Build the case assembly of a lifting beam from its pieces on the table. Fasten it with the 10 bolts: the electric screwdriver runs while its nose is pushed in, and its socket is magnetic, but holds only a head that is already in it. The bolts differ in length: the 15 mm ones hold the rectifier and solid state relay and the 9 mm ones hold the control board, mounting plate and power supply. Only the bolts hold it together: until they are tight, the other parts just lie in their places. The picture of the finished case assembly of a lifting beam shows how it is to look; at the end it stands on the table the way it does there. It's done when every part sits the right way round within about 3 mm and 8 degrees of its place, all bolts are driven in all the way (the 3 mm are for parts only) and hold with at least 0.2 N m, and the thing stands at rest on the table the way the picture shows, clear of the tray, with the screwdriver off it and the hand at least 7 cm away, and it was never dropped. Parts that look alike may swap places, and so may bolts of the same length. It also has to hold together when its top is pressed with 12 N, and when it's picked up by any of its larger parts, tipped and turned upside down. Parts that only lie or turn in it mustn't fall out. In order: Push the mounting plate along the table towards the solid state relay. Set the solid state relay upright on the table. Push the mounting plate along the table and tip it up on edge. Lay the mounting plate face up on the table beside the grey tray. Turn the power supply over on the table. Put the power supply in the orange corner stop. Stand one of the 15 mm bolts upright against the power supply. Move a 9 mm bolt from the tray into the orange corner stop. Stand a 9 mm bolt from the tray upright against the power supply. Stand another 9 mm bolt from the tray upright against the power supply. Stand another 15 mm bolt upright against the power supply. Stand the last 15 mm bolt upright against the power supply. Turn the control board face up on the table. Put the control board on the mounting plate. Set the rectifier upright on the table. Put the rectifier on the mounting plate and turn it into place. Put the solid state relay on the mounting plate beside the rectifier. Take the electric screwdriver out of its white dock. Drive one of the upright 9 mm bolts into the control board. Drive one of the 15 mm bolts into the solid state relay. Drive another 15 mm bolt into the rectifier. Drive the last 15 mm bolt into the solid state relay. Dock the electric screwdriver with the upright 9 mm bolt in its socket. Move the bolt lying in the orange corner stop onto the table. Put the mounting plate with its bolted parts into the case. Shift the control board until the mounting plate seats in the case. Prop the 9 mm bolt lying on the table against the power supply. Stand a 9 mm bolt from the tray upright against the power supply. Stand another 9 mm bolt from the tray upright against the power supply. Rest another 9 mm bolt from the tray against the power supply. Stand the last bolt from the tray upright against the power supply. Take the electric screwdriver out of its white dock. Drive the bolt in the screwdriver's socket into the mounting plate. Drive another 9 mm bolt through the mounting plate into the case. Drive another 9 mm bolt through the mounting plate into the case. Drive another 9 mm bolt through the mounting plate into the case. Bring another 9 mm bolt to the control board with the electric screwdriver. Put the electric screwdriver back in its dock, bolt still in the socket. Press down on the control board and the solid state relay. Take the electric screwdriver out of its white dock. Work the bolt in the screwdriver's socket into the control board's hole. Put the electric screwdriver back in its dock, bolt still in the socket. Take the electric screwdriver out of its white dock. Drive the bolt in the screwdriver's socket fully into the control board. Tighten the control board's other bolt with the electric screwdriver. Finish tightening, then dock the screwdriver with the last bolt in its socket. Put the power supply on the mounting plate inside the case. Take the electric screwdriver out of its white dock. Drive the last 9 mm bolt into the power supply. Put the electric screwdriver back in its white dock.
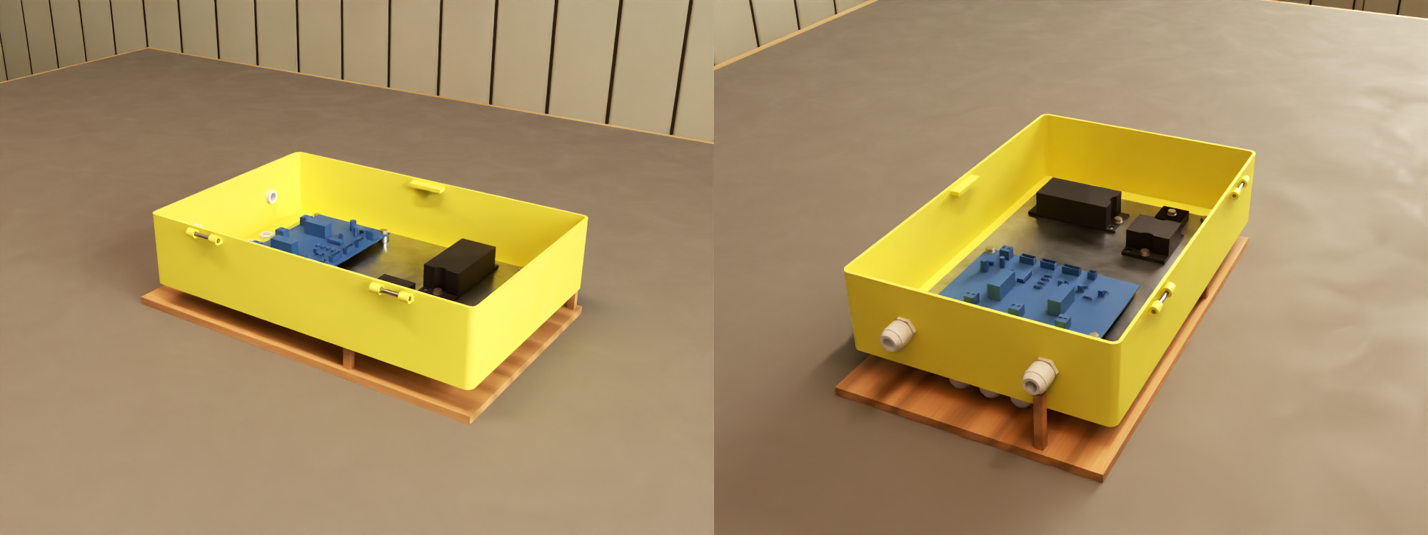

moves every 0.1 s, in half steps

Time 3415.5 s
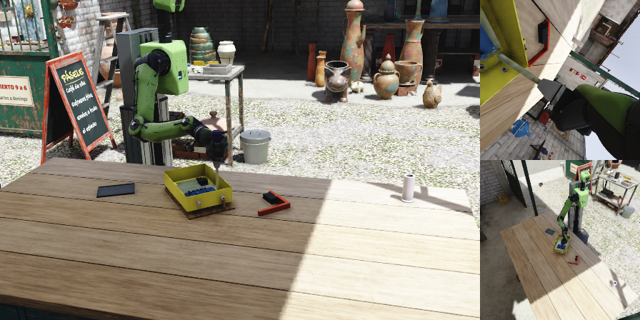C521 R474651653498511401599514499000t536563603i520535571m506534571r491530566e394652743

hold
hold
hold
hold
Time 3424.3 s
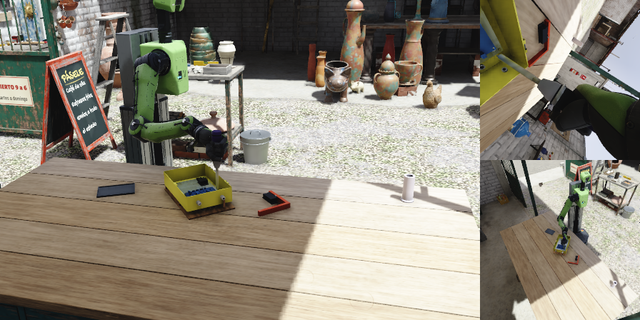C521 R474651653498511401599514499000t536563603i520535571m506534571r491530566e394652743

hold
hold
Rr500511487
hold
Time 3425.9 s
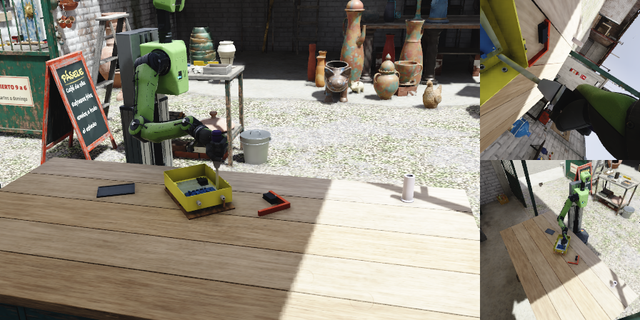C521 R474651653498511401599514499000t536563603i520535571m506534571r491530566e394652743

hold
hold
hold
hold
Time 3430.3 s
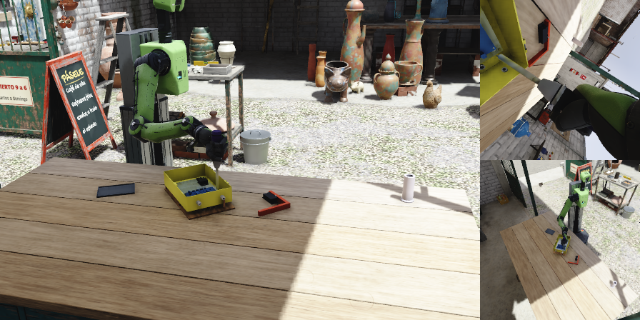C521 R474651653498511401599514499000t536563603i520535571m505534571r491530566e394652743

Rr499511487
hold
hold
hold
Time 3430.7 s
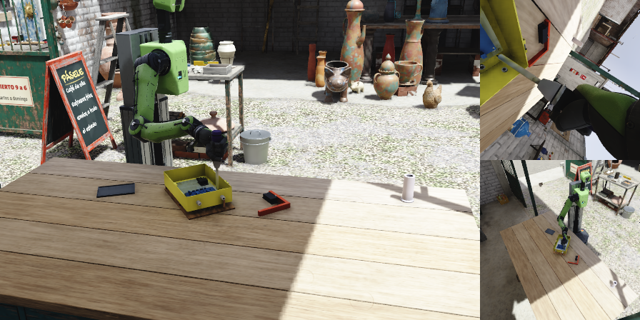C521 R474651653498511401599514499000t536563603i520535571m505534571r491530566e394652743

hold
hold
Rr500511487
hold
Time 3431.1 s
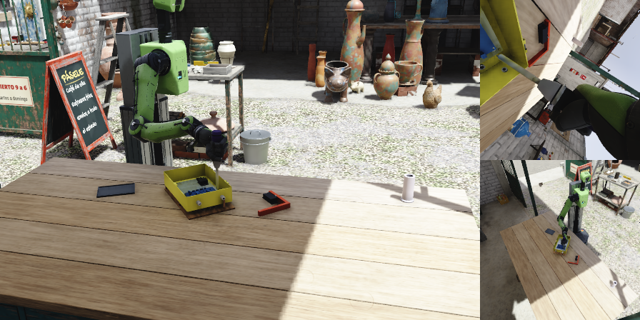C521 R474651653498511401599514499000t536563603i520535571m505534571r491530566e394652743

hold
hold
hold
hold
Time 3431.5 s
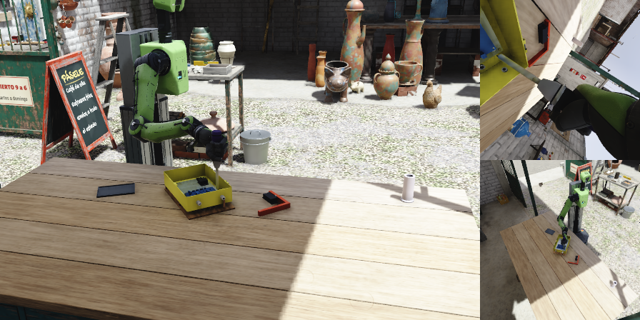C521 R474651653498511401599514499000t536563603i520535571m505534571r491530566e394652743

hold
hold
hold
hold
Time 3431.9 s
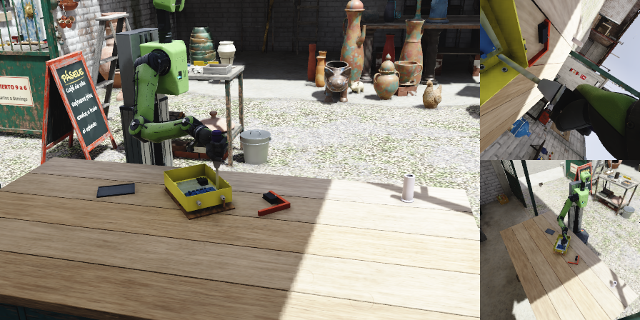C521 R474651653498511401599514499000t536563603i520535571m505534571r491530566e394652743

Rr499511487
Rm501509488
hold
hold
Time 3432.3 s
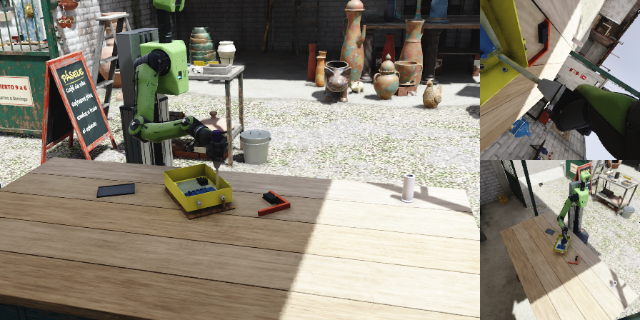C521 R474651653498511401599514499000t536563603i520535571m506534571r491530566e394652743

hold
hold
hold
hold
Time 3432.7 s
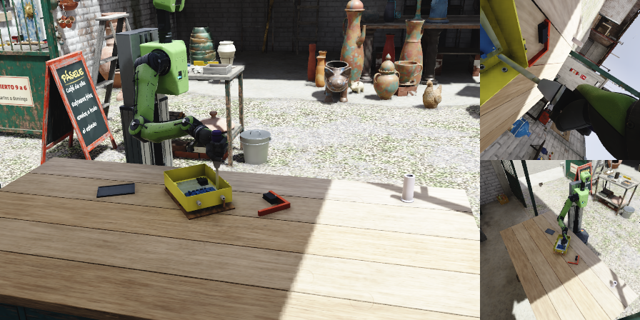C521 R474651653498511401599514499000t536563603i520535571m506534571r491530566e394652743

hold
Rm500509488
hold
hold
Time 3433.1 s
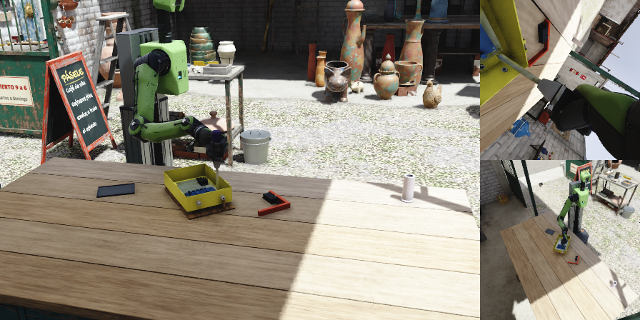C521 R474651653498511401599514499000t536563603i520535571m506534571r491530566e394652743

hold
hold
R501500506
R501494506r498511487
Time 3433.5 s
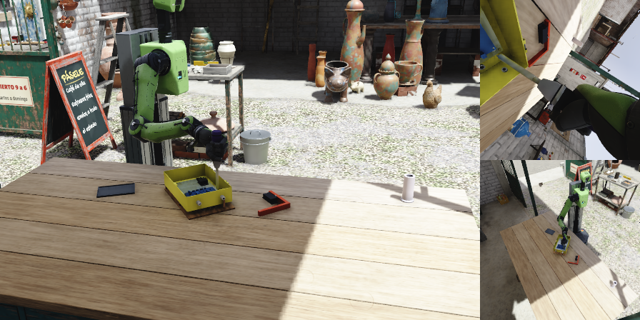C521 R474651653498511401599514499000t536563603i520535571m506534571r491530566e394652743

R500488504502502499500
R500478504i502511484
R498472505503504501500
R498462505503506501500
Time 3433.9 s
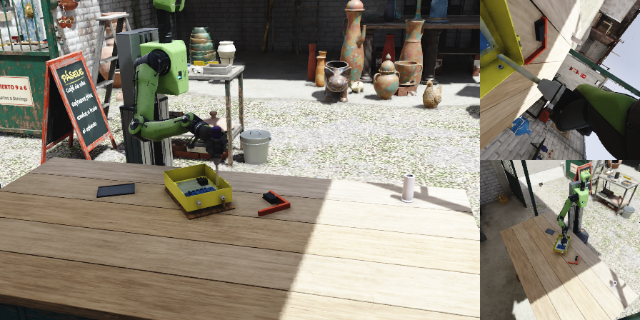C521 R474647654496511401599513497000t536563603i520535571m506534571r491530566e394651742

R497456504502508499500
R497456504502506499500
R498462505502506499500r499511487
R500476504
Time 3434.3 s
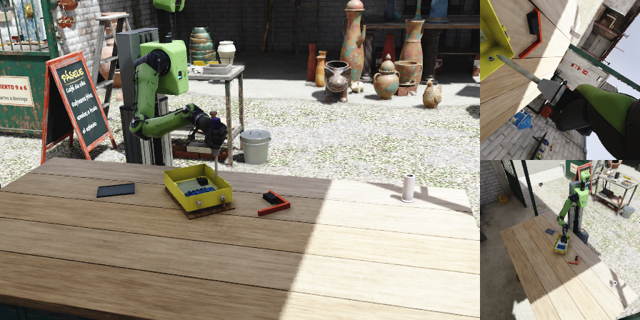C521 R473638654491511401599513493000t536563603i520535571m506534571r491530566e396649740

R502490504
hold
Rr500511486
hold
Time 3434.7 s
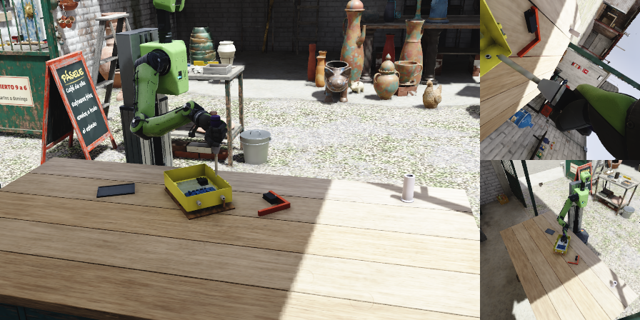C521 R473637654490512401599513492000t536563603i520535571m506534571r491530566e396648740

hold
R508500507m500509488 B500500507
R529500515503496501500 B500500523
R566500528503490501500 B500500542
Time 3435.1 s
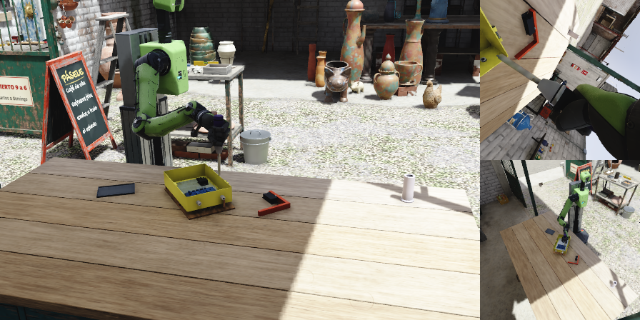C521 R476637655492512401599513493000t536563603i520535571m506534571r491530566e401649741

R594498544502486499500 B500500555
R589498548502486499500r499511487 B500500557
R549496534 B500500550
R498498505 B500500535
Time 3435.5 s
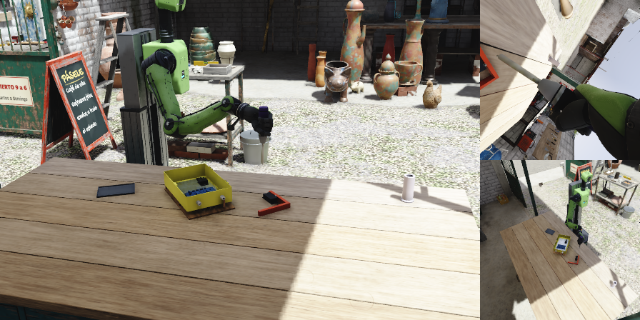C521 R524636681517512402597513518000t536563603i520535571m505534571r491530566e430652749

R451502472500508500500 B501500515
R423504450500512500500 B507500502
R422502448502512499500 B518500498
R452502468503508501500 B530500499
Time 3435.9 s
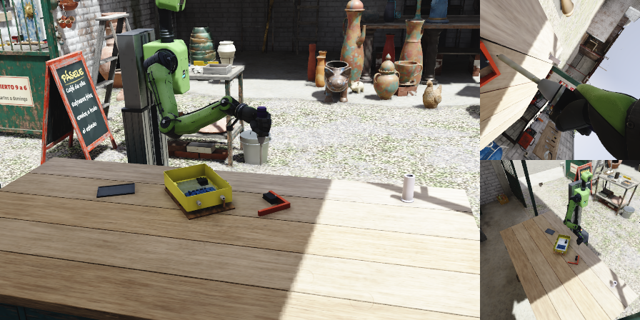C521 R518636675513511401598513514000t536563603i520535571m505534571r491530566e425650743

R485504487503504501500 B542500500
R499502498 B552500500
B559500500
B564500500
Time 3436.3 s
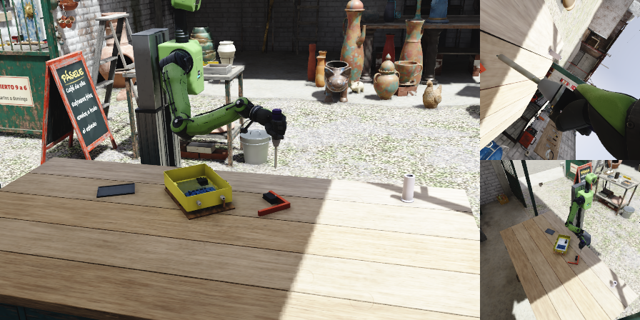C521 R535637667511511401598513512000t536563603i520535571m505534571r491530566e442648736

Ri501511485 B568500500
R502500504501500502500 B569500500
B567500500
B562500500
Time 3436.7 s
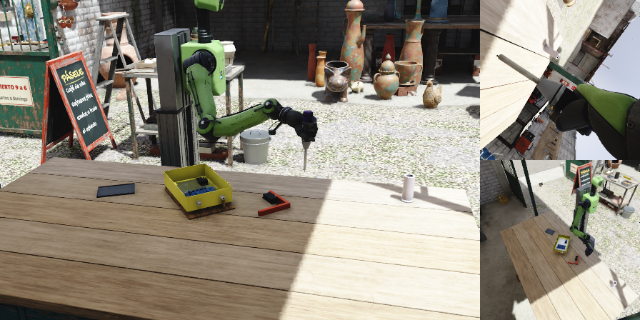C521 R562637660511511401598514512000t536563603i519535571m505534571r491530566e469648729

B556500500
B547500500
B537500500
B525500500
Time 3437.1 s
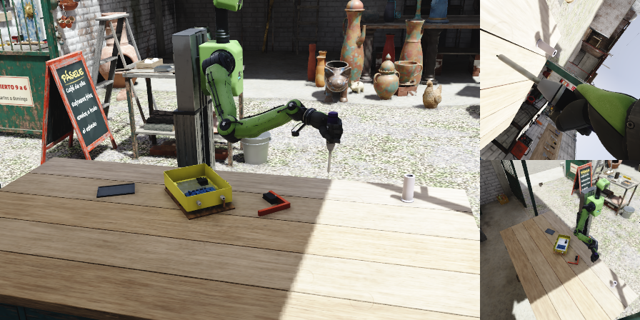C521 R581637654511511401598514512000t536563603i519535571m505534571r491530566e488648723

Ri502511485 B513500500
hold
hold
hold
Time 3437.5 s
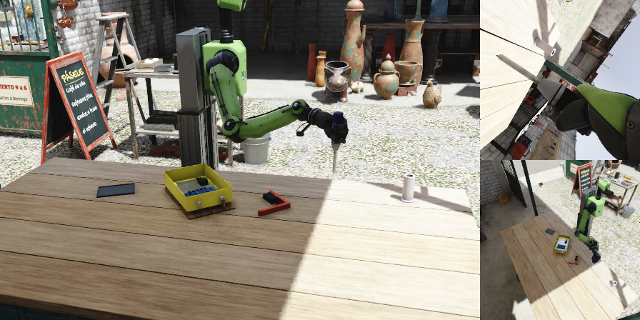C521 R584637653511511401598513512000t536563603i519535571m505534571r491530566e491648722

hold
Rr498511487
hold
hold
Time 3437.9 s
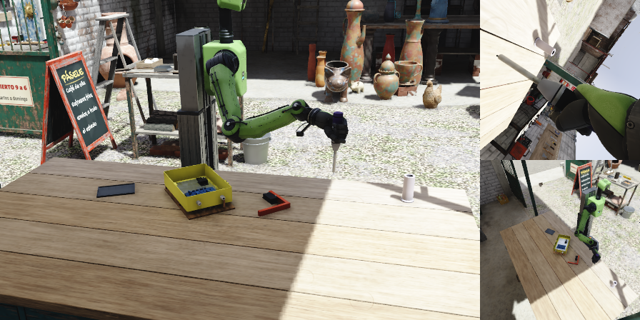C521 R584637653511511401598513512000t536563603i519535571m505534571r491530566e491648722

Rr499511487
hold
hold
R499498503
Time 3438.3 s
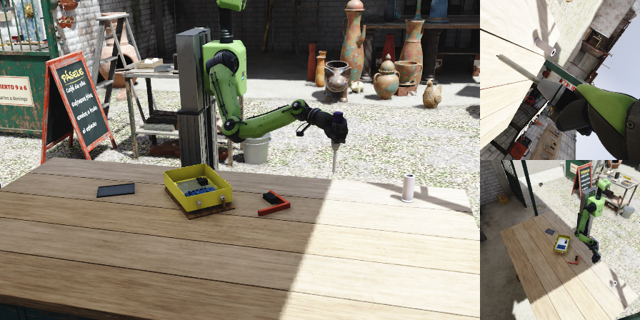C521 R584637653511511401598513512000t536563603i519535571m505534571r491530566e491648722

hold
R500498500
R510508489
R518516474502500499500
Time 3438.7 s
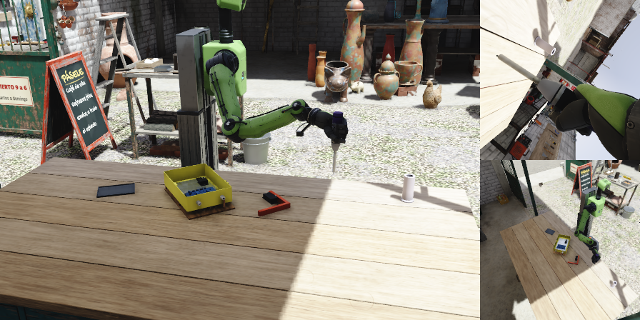C521 R584637652511511401598513512000t536563603i519535571m505534571r491530566e492648722

R525532468502498499500r500511487
R526544470502496499500
R521554479502494499500
R515558490502494499500
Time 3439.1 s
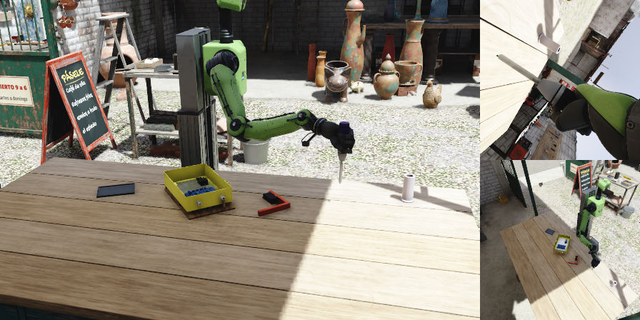C521 R589645645512511401598513514000t536563603i519535571m505534571r491530566e498649724

R510560498502492499500
R507558501502492499500r499511487
R504548503
R503536505502496499500i502510484
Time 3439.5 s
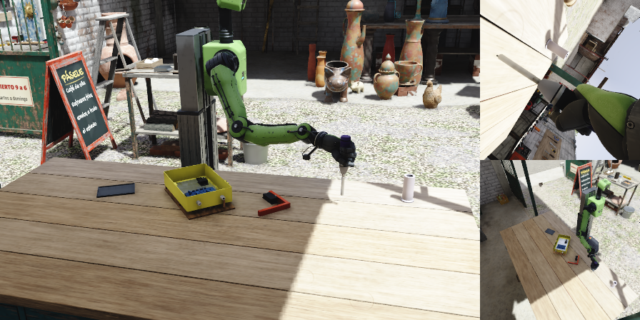C521 R591657644516511402598512518000t536563603i519535571m505534570r491530566e499651727

R502528508502496499500
R501522506
R500512504
hold
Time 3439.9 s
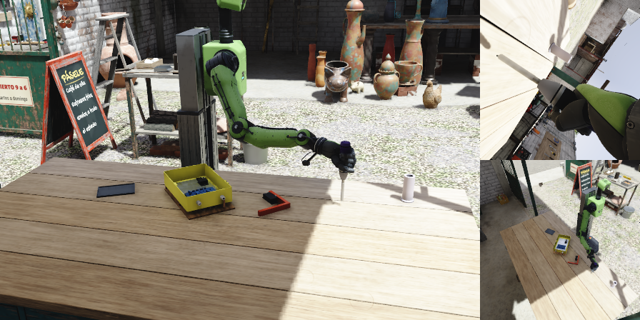C521 R591661644518511402597511519000t536563603i520535571m505534570r491530566e499652727

hold
hold
hold
Ri502511485
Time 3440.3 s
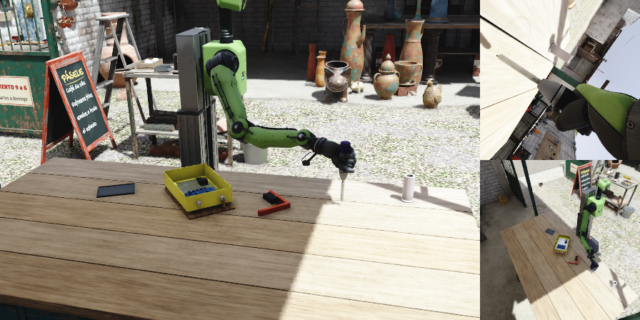C521 R591661644518511402597511519000t536563603i520535571m505534570r491530566e499652727

hold
hold
hold
hold
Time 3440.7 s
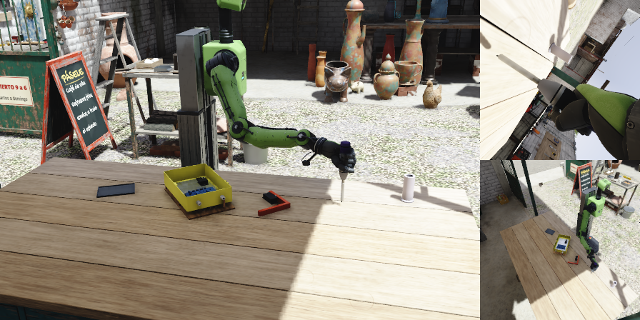C521 R591661644518511402597511519000t536563603i520535571m505534570r491530566e499652727

hold
hold
hold
hold
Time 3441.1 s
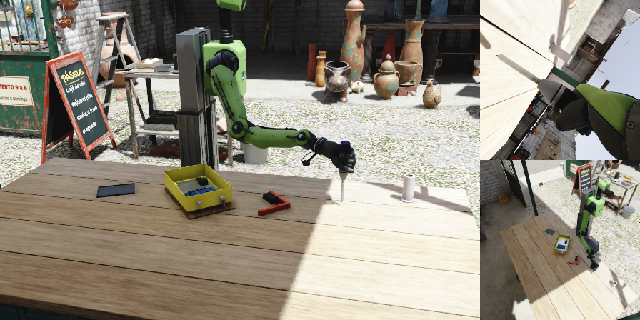C521 R591661644518511402597511519000t536563603i520535571m505534570r491530566e499652727

hold
hold
R501500506
hold
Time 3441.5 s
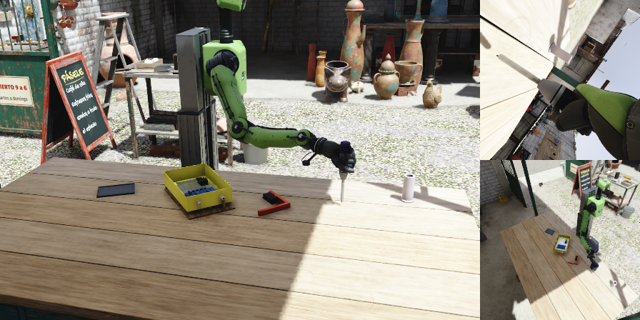C521 R591661644518511402597511519000t536563603i520535571m505534570r491530566e499652727

hold
hold
hold
Rr498511487
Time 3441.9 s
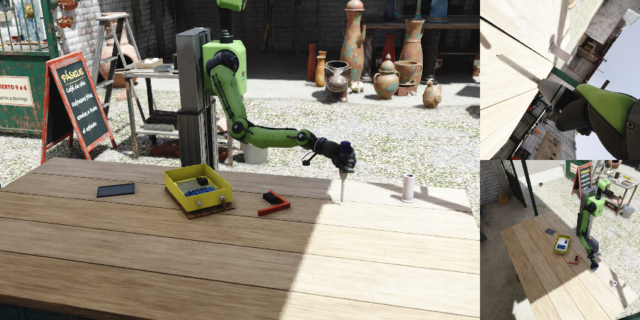C521 R591661644518511402597511520000t536563603i520535571m505534570r491530566e499652728

hold
hold
hold
hold
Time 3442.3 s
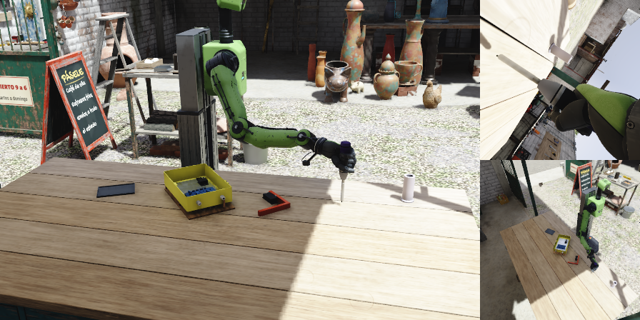C521 R591661644518511402597511520000t536563603i520535571m505534570r491530566e499652728

Rr499511487
hold
hold
hold
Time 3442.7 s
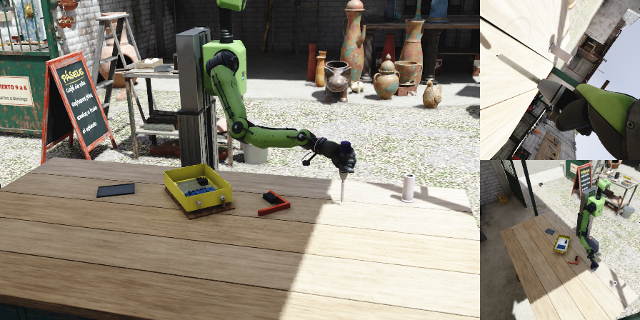C521 R591661644518511402597511520000t536563603i520535571m505534570r491530566e499652728

hold
hold
Rr500511487
hold
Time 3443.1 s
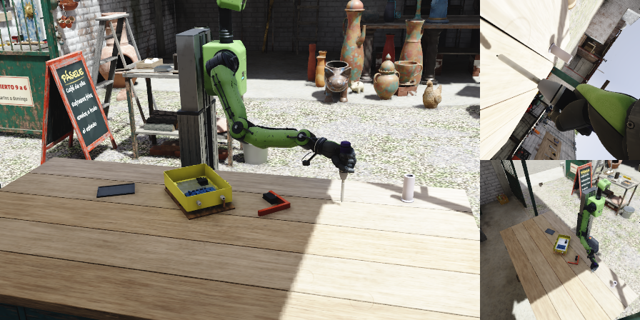C521 R591661644518511402597511520000t536563603i520535571m505534570r491530566e499652728

hold
hold
hold
hold
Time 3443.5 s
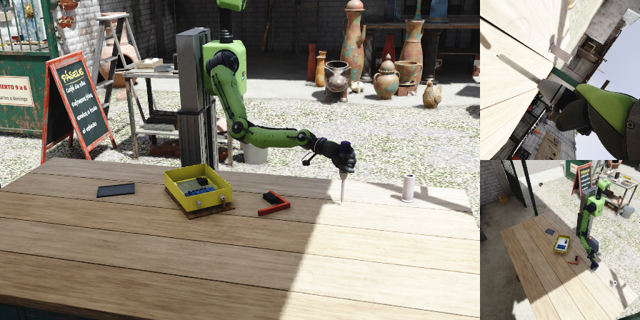C521 R591661644518511402597511520000t536563603i520535571m505534570r491530566e499652728

hold
hold
hold
hold
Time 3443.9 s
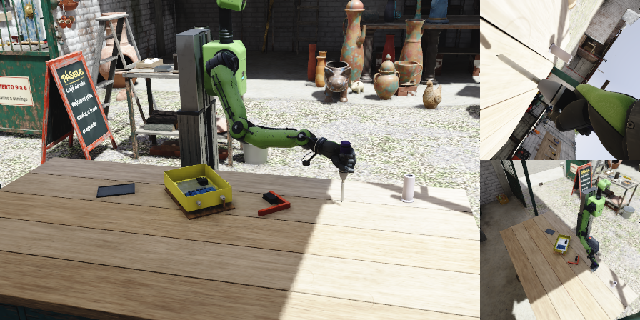C521 R591661644518511402597511520000t536563603i520535571m505534570r491530566e499652728

hold
Rr499511488
hold
hold
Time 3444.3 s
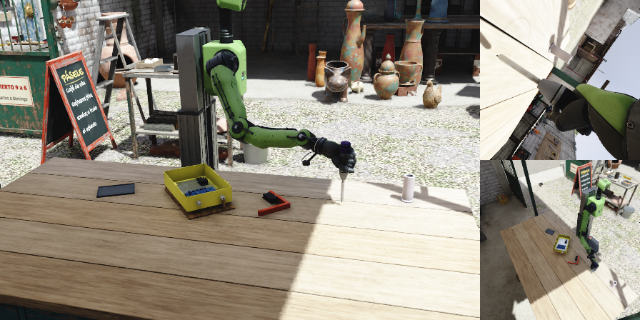C521 R591661644518511402597511520000t536563603i520535571m505534571r491530566e499652728

hold
hold
hold
Rr499511487
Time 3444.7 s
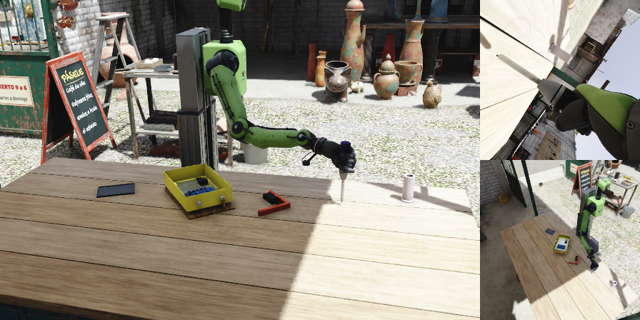C521 R591661644518511402597511520000t536563603i520535571m505534571r491530566e499652728

hold
hold
hold
hold
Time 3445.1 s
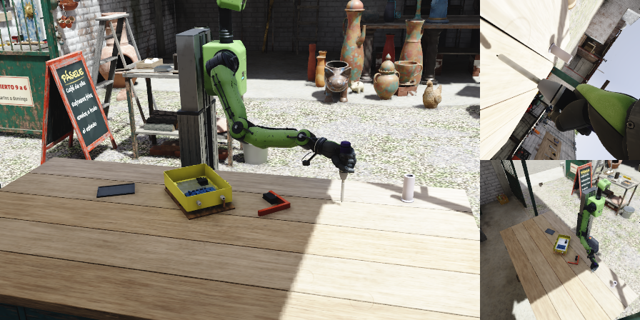C521 R591661644518511402597511520000t536563603i520535571m505534571r491530566e499652728

hold
hold
hold
hold
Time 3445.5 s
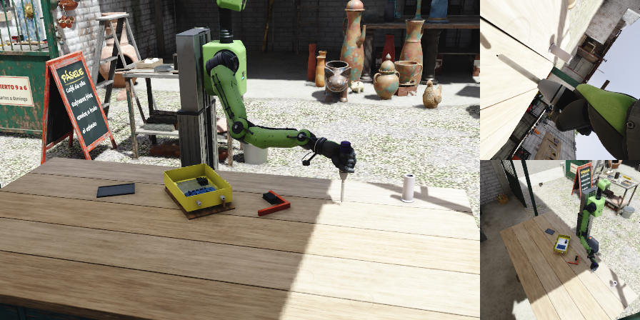C521 R591661644518511402597511520000t536563603i520535571m505534571r491530566e499652728

hold
hold
Rr498511487
hold
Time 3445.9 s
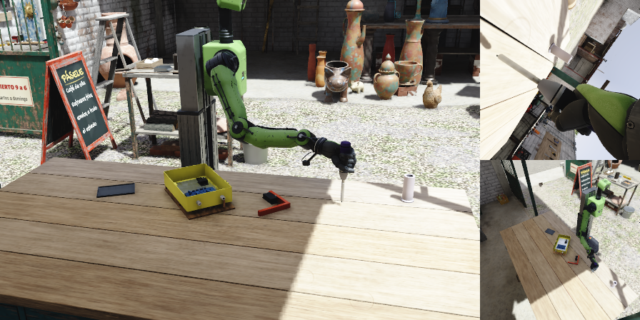C521 R591661644518511402597511520000t536563603i520535571m505534571r491530566e499652728

hold
hold
hold
Rr499511486
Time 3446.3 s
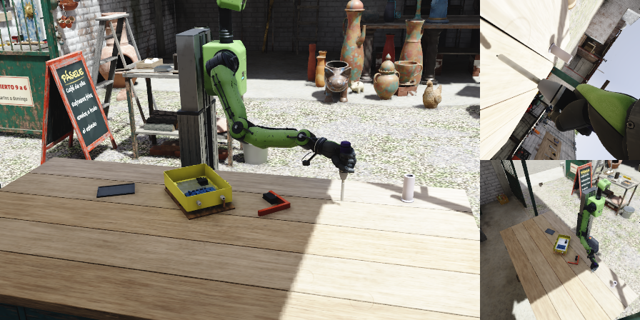C521 R591661644518511402597511520000t536563603i520535571m505534571r491530566e499652728

hold
hold
hold
hold
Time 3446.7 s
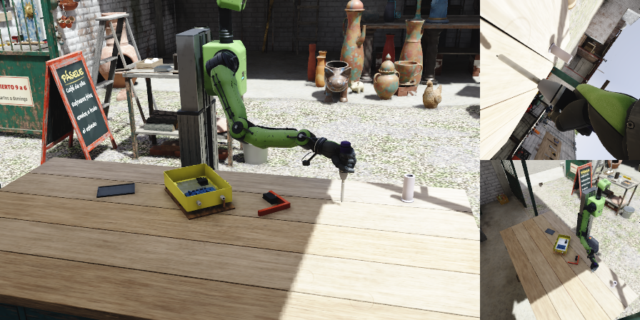C521 R591661644518511402597511520000t536563603i520535571m505534570r491530566e499652728

hold
Rr500511487
hold
hold
